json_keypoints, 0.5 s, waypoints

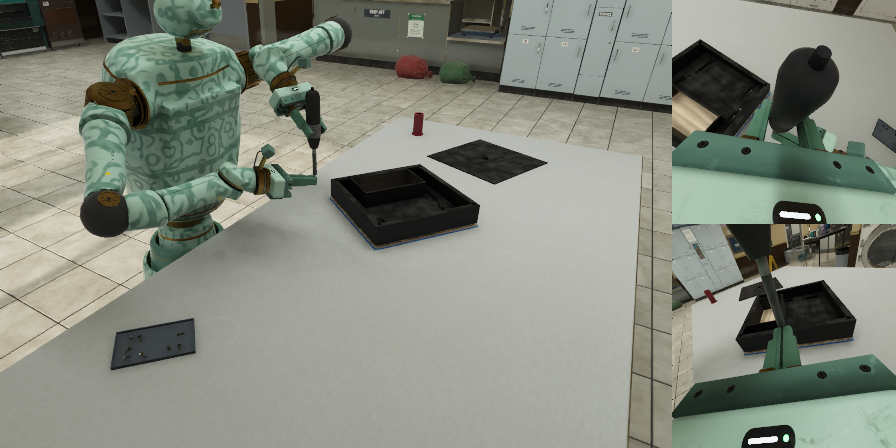R 494 6 909, 56 81 -19, 82 -57 0, 1. L 504 14 1042, 75 -20 -63, -26 -97 0, 35. Base. Camera 1086 -910 1407, -43 75 -50, 87 49 0
{"right": {"points": [426.6, -90.8, 931.6, 485.3, 12.0, 909.1, 502.6, 0.0, 909.2]}, "left": {"points": [413.8, 37.7, 1117.9, 496.5, -12.7, 1042.0, 510.6, 40.2, 1042.0]}, "base": [0.0, 0.0, 0.000]}

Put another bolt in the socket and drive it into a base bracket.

{"right": {"points": [426.0, -89.8, 934.0, 480.4, 15.9, 911.1, 506.6, -2.4, 911.2]}, "left": {"points": [413.0, 38.0, 1119.2, 500.3, 4.0, 1043.5, 505.5, 23.3, 1043.4]}, "base": [-0.1, -0.2, -0.001]}
